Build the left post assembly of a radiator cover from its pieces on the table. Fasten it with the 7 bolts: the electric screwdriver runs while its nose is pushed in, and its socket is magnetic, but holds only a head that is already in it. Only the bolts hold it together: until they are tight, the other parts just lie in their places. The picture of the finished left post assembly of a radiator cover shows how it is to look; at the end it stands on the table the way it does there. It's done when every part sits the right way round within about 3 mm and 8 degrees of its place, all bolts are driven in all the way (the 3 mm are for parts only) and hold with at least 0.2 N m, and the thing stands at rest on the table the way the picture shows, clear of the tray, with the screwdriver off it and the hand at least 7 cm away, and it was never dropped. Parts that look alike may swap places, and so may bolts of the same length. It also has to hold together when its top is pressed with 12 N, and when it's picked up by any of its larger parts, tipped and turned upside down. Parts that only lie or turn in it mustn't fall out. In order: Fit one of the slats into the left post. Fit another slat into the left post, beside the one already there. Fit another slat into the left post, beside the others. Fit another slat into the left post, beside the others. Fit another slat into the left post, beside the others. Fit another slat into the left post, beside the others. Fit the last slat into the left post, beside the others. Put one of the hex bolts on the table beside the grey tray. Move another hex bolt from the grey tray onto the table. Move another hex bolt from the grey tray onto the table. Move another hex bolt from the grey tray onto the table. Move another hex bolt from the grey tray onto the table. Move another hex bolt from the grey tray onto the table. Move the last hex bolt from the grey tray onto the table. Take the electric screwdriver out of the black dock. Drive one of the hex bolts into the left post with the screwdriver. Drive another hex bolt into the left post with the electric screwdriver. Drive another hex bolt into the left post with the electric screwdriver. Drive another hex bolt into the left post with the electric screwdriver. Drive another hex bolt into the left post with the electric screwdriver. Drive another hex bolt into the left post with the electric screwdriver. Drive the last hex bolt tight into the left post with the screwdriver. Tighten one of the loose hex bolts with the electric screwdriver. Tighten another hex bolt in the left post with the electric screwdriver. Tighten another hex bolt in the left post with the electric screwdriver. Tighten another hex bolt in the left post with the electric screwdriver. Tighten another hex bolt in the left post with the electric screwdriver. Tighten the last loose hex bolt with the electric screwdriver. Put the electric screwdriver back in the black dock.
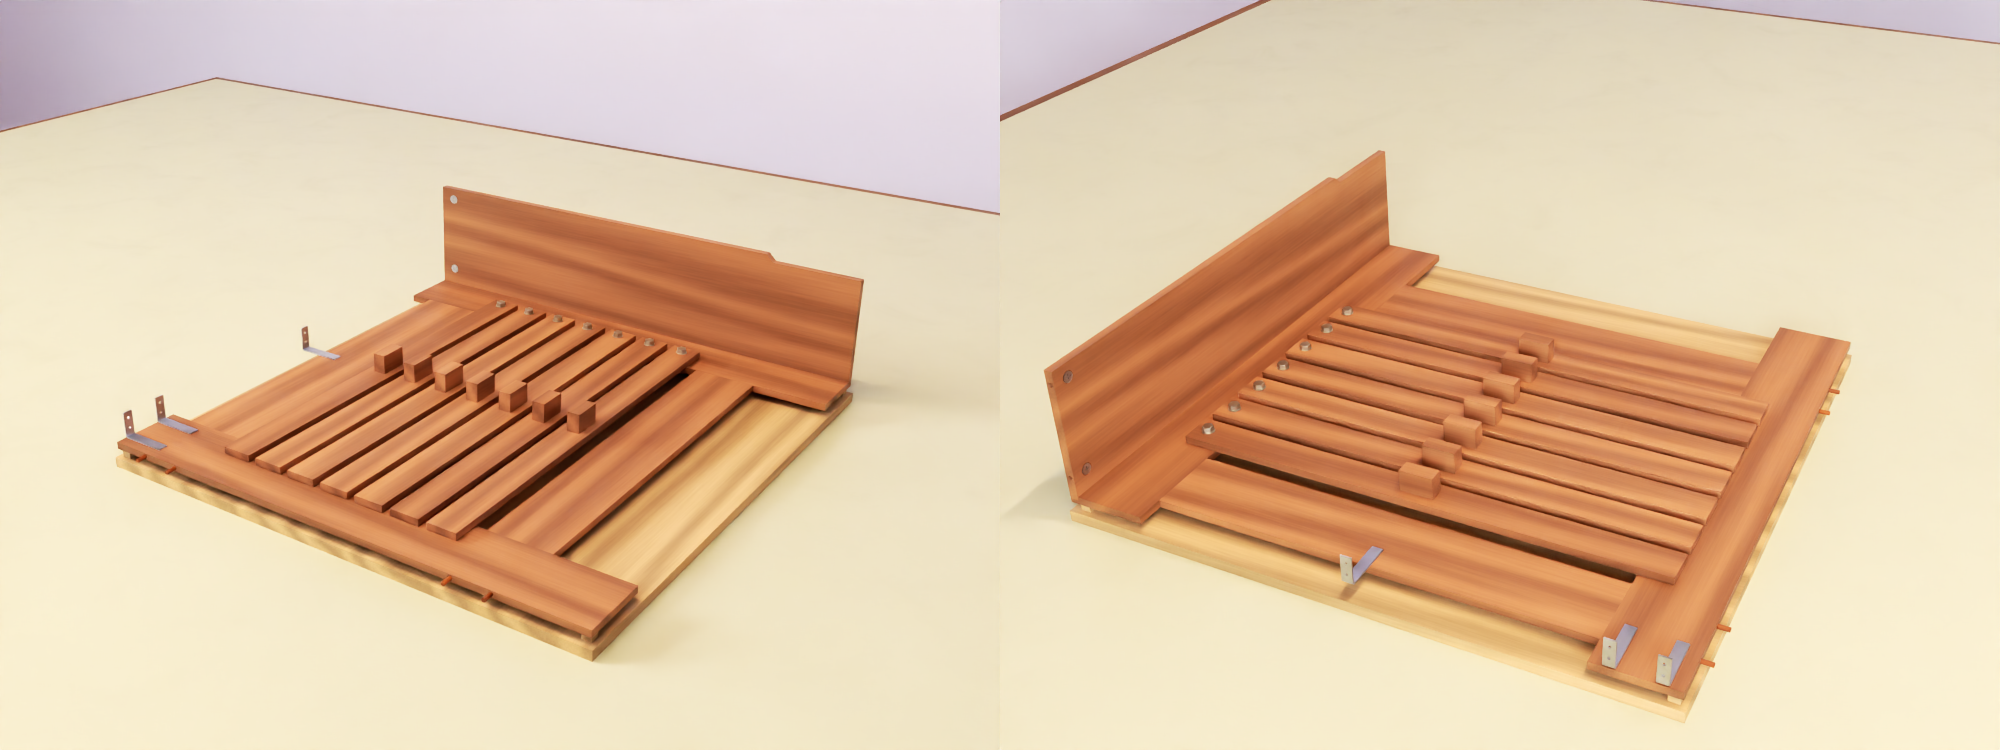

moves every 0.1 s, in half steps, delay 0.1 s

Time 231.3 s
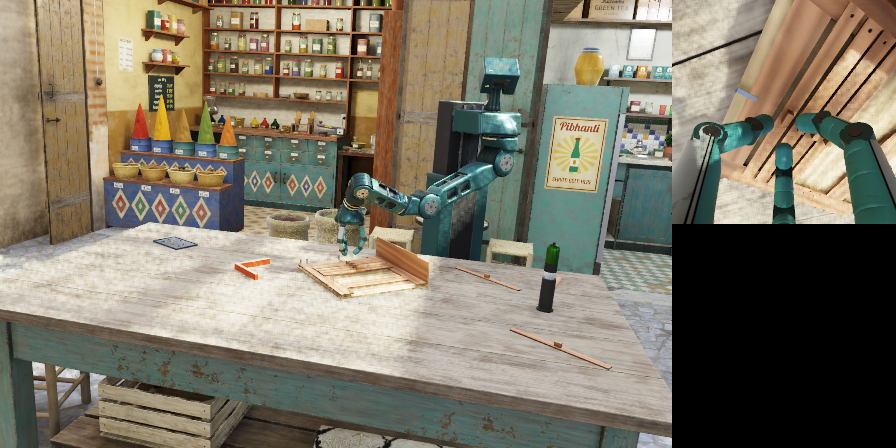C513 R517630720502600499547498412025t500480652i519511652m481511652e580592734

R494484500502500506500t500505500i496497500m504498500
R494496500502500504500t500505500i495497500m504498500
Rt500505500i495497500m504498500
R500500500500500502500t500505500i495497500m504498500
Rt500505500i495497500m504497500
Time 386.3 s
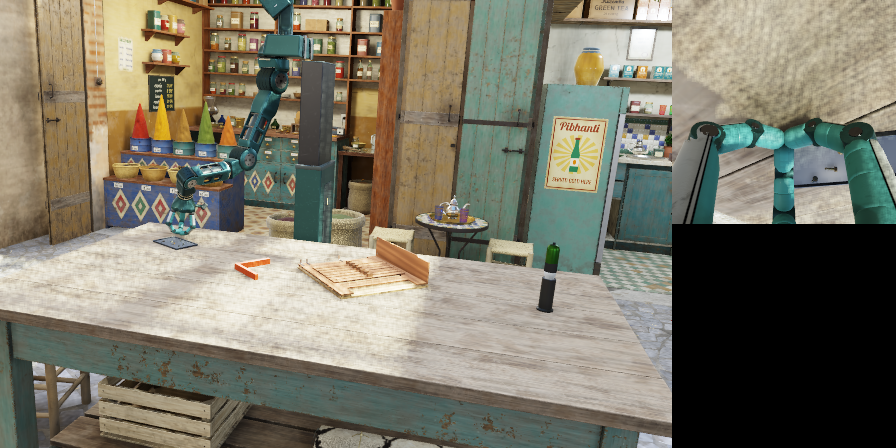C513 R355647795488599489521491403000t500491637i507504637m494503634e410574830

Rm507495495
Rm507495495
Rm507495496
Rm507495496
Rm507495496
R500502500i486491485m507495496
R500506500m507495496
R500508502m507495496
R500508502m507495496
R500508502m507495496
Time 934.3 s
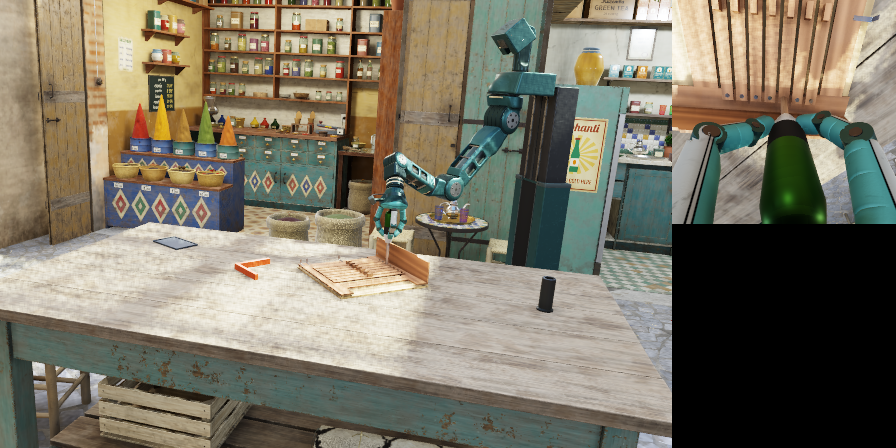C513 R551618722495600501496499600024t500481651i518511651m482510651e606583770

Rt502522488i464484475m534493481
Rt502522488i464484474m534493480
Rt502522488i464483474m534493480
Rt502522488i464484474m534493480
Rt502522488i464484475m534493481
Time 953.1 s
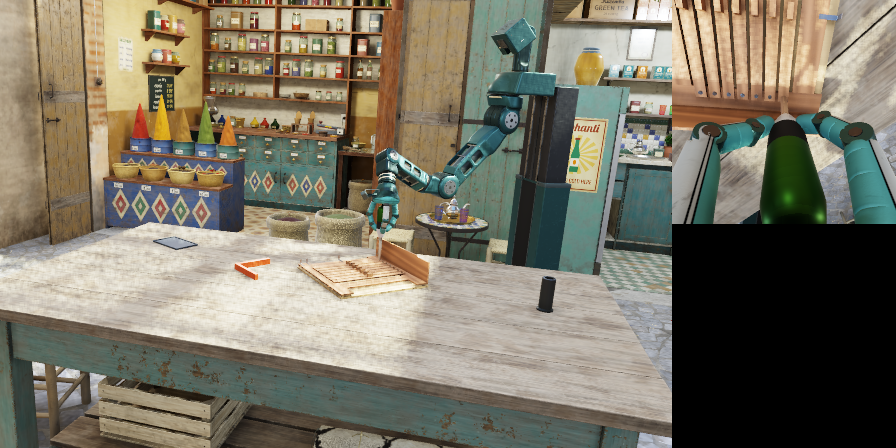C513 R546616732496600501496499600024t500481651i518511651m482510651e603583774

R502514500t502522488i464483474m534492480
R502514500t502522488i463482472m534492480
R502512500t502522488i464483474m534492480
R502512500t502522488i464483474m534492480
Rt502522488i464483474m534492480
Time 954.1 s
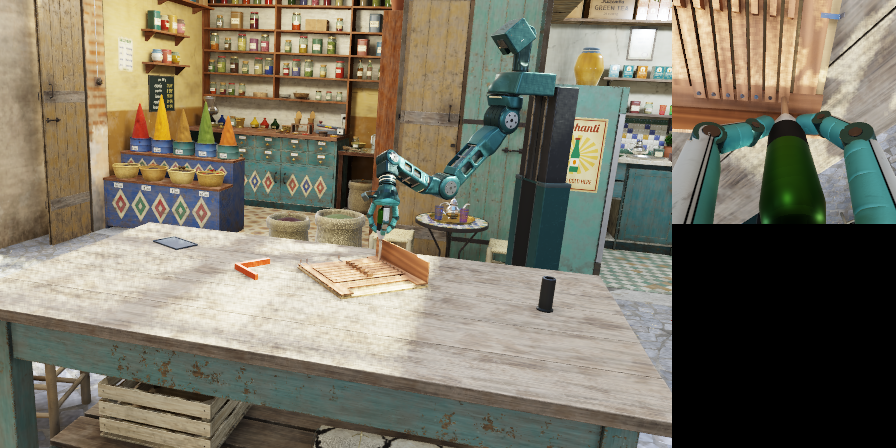C513 R546617732496600501496498600024t500481651i518511651m482510651e604583774

Rt502522488i464483474m534492480
Rt502522488i464483474m534492480
R502510500t502522488i464483474m534492480
Rt502522488i464483474m534492480
Rt502522488i464483474m534492480
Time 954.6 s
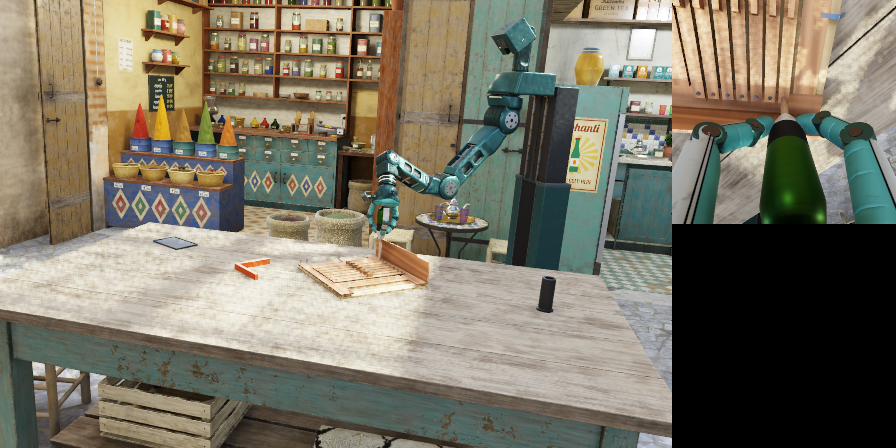C513 R546617732496600501496499600024t500481651i518511651m482510651e604583774

Rt502522488i464483474m534492480
Rt502522488i465484475m534492480
Rt502522488i464483474m534492480
Rt502522488i464483474m534492480
Rt502522488i464483474m534492480
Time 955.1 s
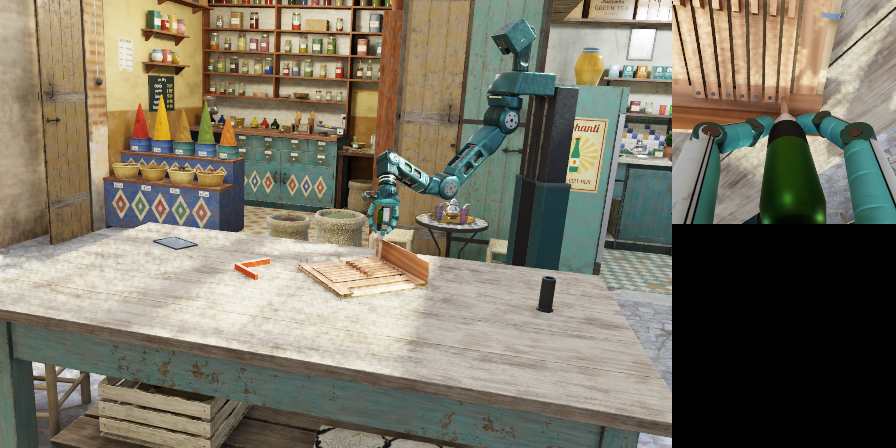C513 R546617732496600501496499600024t500481651i518511651m482510651e604583775

Rt502522488i464483474m534492480
Rt502522488i464483474m534492480
Rt502522488i464483474m534492480
Rt502522488i464483474m534492480
Rt502522488i464483474m534492480
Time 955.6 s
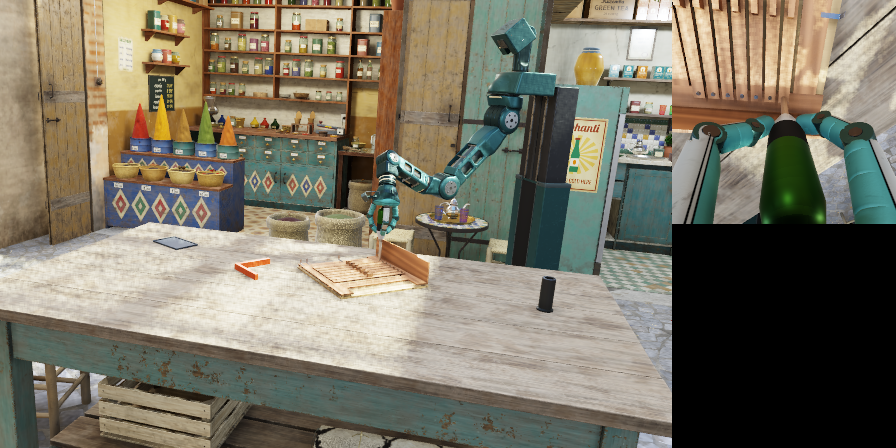C513 R546617732496600501496499600024t500481651i518511651m482510651e604583775

Rt502522488i464483474m534492480
Rt502522488i464483474m534492480
Rt502522488i464483474m534492480
Rt502522488i464483474m534492480
Rt502522488i464483474m534492480
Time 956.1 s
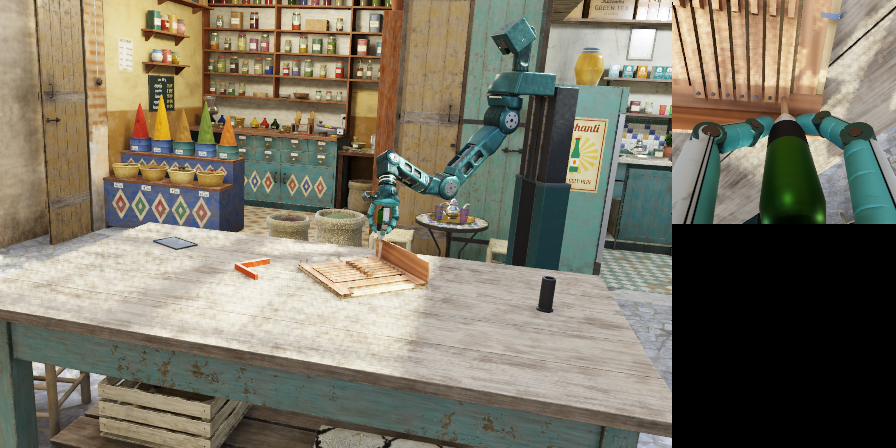C513 R546617732496600501496499600024t500481651i518511651m482510651e604583775

Rt502522488i464483474m534492480
Rt502522488i464483474m534492480
Rt502522488i464483474m534492480
Rt502522488i464483474m534492480
Rt502522488i464483474m534492480
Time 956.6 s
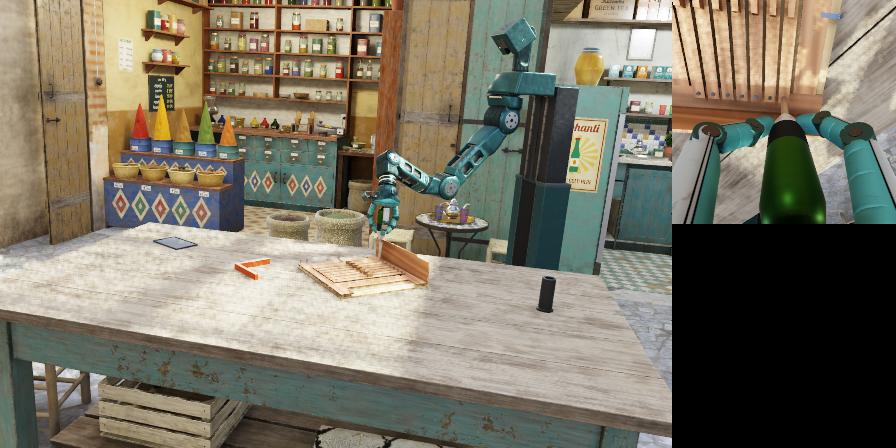C513 R546617732496600501496499600024t500481651i518511651m482510651e604583775

Rt502522488i464483474m534492480
Rt502522488i464483474m534492480
Rt502522488i464483474m534492480
Rt502522488i464483474m534492480
Rt502522488i464483474m534492480
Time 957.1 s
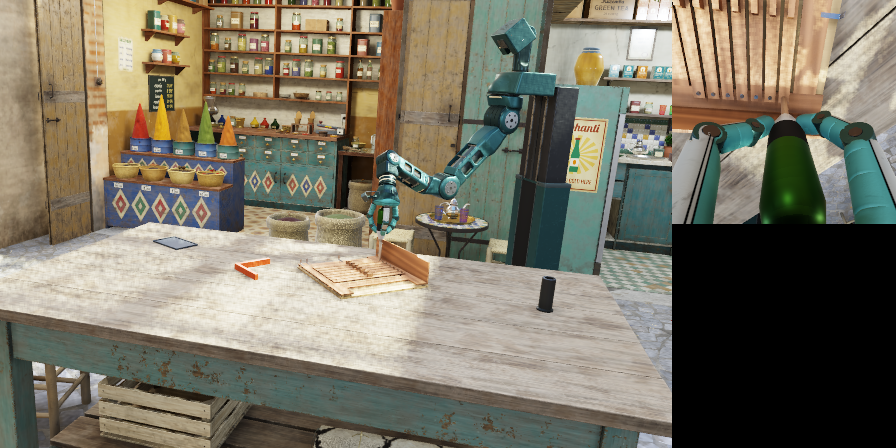C513 R546617732496600501496499600024t500481651i518511651m482510651e604583775

Rt502522488i464483474m534492480
Rt502522488i464483474m534492480
Rt502522488i464483474m534492480
Rt502522488i464483474m534492480
Rt502522488i464483474m534492480
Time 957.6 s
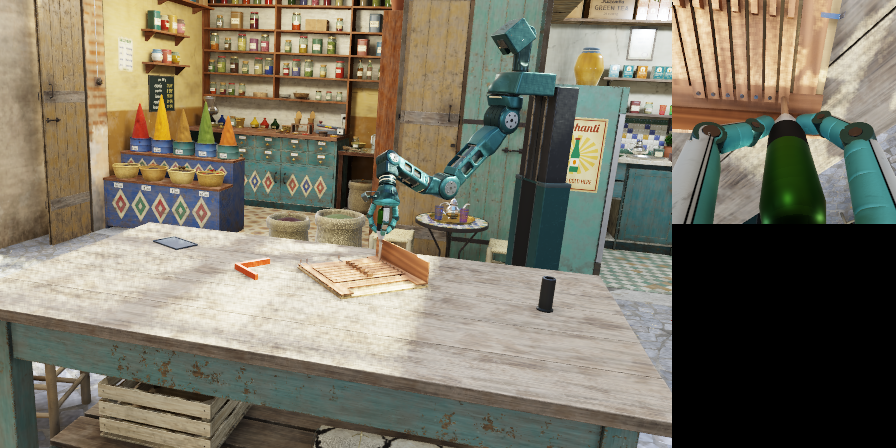C513 R546617732496600501496499600024t500481651i518511651m482510651e604583775

Rt502522488i464483474m534492480
Rt502522488i464483474m534492480
Rt502522488i464483474m534492480
Rt502522488i464483474m534492480
R500502500t502522488i464483474m534492480
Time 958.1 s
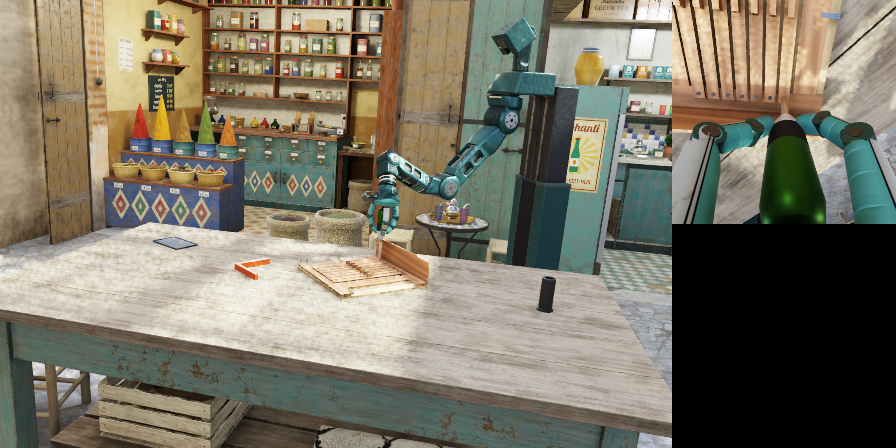C513 R546617732496600501496499600024t500481651i518511651m482510651e604583775

R500494500t502522488i464483474m534492480
R500496500500496498500t502522488i464483474m534492480
R500498500500492500500t502522488i464483474m534492480
R500496502500494500500t502522488i464483474m534492480
R500492502t502522488i464483474m534492480
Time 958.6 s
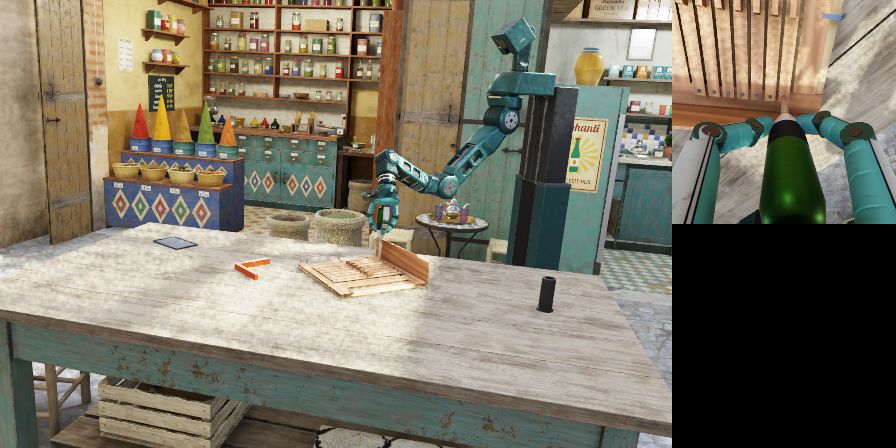C513 R546616732496600502493498600024t500481651i518511651m482510651e603582774

R500490500t502522488i464483474m534492480
R500488500t502522488i463483474m534492480
R500490500t502522488i463483474m534492480
Rt502522488i464483474m534492480
Rt502522488i463483473m534492480
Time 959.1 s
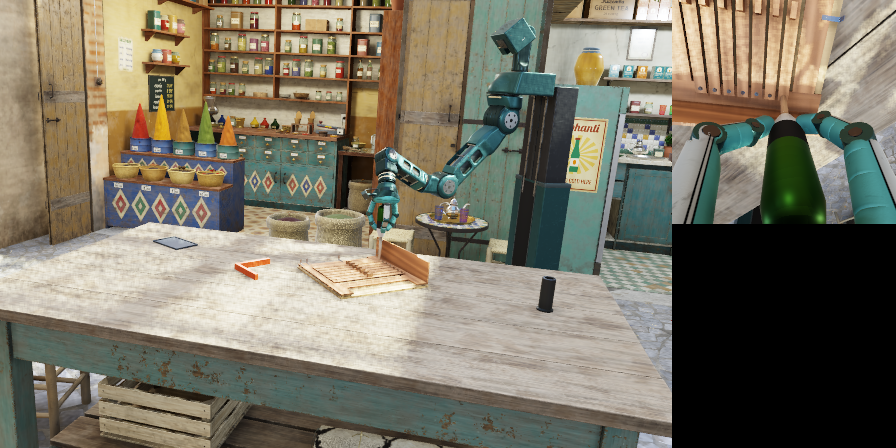C513 R546615732496600501493498600024t500481651i518511651m482510651e602582774

Rt502522488i463483473m534492480
Rt502522488i463483473m534492480
Rt502522488i464483474m534492480
Rt502522488i464483474m534492480
Rt502522488i463483473m534492480
Rt502522488i463483473m534492480
Rt502522488i463483473m534492480
Rt502522488i464483474m534492480
Rt502522488i464483474m534492480
Rt502522488i463483473m534492480
Rt502522488i463483473m534492480
Rt502522488i463483473m534492480
Rt502522488i464483474m534492480
Rt502522488i464483474m534492480
Rt502522488i463483473m534492480
Rt502522488i463483473m534492480
Rt502522488i463483473m534492480
Rt502522488i464483474m534492480
Rt502522488i464483474m534492480
Rt502522488i463483473m534492480
Rt502522488i463483473m534492480
Rt502522488i463483473m534492480
Rt502522488i463483473m534492479
Rt502522488i464483473m534492479
Rt502522488i464483474m534492480
Rt502522488i463483473m534492480
Rt502522488i463483473m534492480
Rt502522488i463483473m534492480
Rt502522488i463483473m534492479
Rt502522488i464483473m534492479
Rt502522488i464483473m534492479
Rt502522488i463483473m534492479
Rt502522488i463483473m534492480
Rt502522488i463483473m534492479
Rt502522488i464483473m534492479
Rt502522488i464483473m534492479
Rt502522488i463483473m534492479
Rt502522488i463483473m534492480
Rt502522488i463483473m534492479
Rt502522488i464483473m534492479
Rt502522488i464483473m534492479
Rt502522488i463483473m534492479
Rt502522488i463483473m534492479
Rt502522488i463483473m534492479
Rt502522488i464483473m534492479
Rt502522488i464483473m534492479
Rt502522488i463483473m534492479
Rt502522488i463483473m534492479
Rt502522488i463483473m534492479
Rt502522488i464483473m534492479
Rt502522488i464483473m534492479
Rt502522488i463483473m534492479
Rt502522488i463483473m534492479
Rt502522488i463483473m534492479
Rt502522488i464483473m534492479
Rt502522488i464483473m534492479
Rt502522488i463483473m534492479
Rt502522488i463483473m534492479
Rt502522488i463483473m534492479
Rt502522488i463483473m534492479
Rt502522488i464483473m534492479
Rt502522488i463483473m534492479
Rt502522488i463483473m534492479
Rt502522488i463483473m534492479
Rt502522488i463483473m534492479 E509500
Rt502522488i463483473m534492479 E531500
Rt502522488i463483473m534492479 E553500
Rt502522488i463483473m534492479 E561500
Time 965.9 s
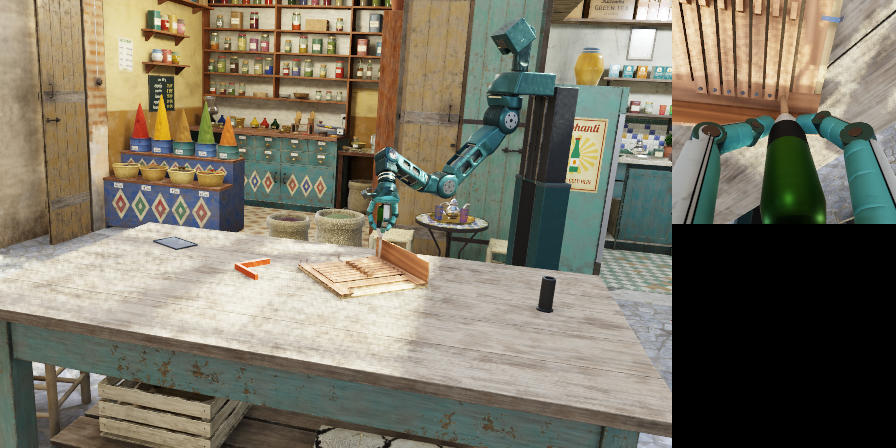C513 R546615732496600501492498600024t500481651i518511651m482510651e602582774

Rt502522488i463483473m534492479 E546500
Rt502522488i463483473m534492479
Rt502522488i463483473m534492479
Rt502522488i463483473m534492479
Rt502522488i463483473m534492479
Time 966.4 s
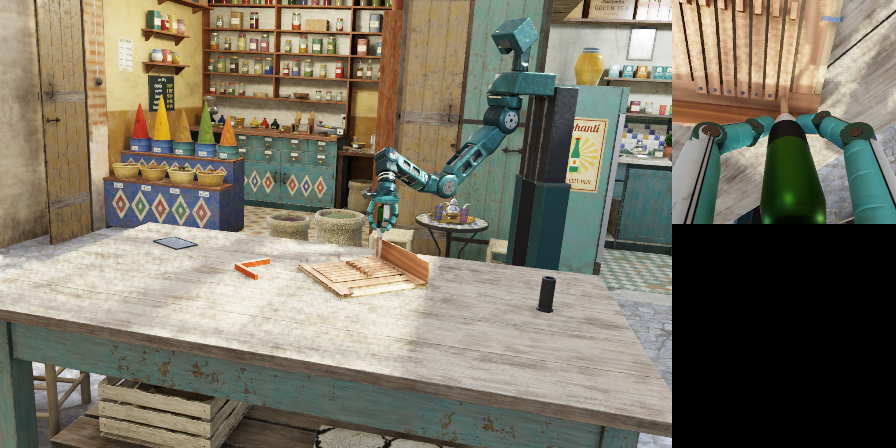C513 R546615732496600501492498600024t500481651i518511651m482510651e602582774

Rt502522488i463483473m534492479
Rt502522488i463483473m534492479
Rt502522488i463483473m534492479
Rt502522488i463483473m534492479
Rt502522488i463483473m534492479
Rt502522488i463483473m534492479
Rt502522488i463483473m534492479
Rt502522488i463483473m535492479
R501492498t502522488i463483473m535492479
R500476491t502522488i464483473m534492479
R494462475500498500500t502522488i464483473m534492479
R487462448499496502500t502522488i463483473m535492479
R481470423497494501500t502522488i463483473m535492479
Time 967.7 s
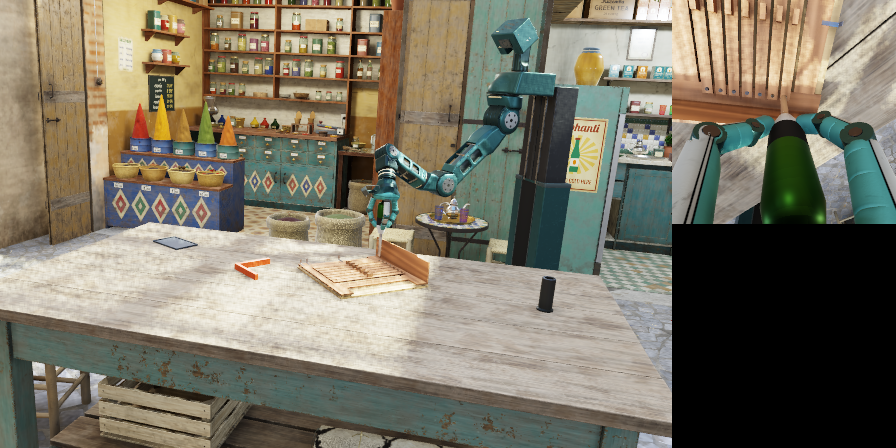C513 R545610728496600501492498600024t500481651i518511651m482510651e599577770

R483478408497492501500t502522488i463483473m535492479
R488482402498490504500t502522488i464483473m534492479
R499484396498490504500t502522488i464483473m534492479
R512484393498490504500t502522488i463483473m534492479
R529484394500488504500t502522488i463483473m534492479
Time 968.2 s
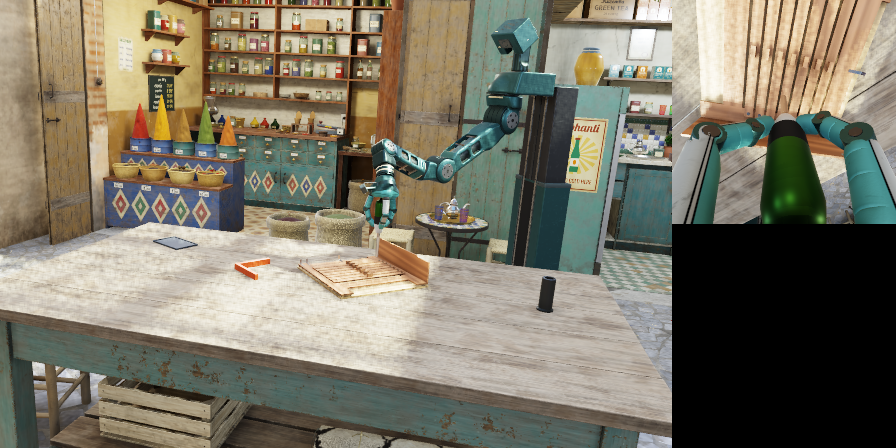C513 R542605702495600500484499599024t500481651i518511651m482510651e595560755

R546484400501488503500t502522488i463483473m534492479
R563484412501488503500t502522488i463483473m534492479
R576484427500488500500t502522488i463483473m534492479
R588482437501488498500t502522488i463483473m534492479
R597480448502490496500t502522488i463483473m534492479
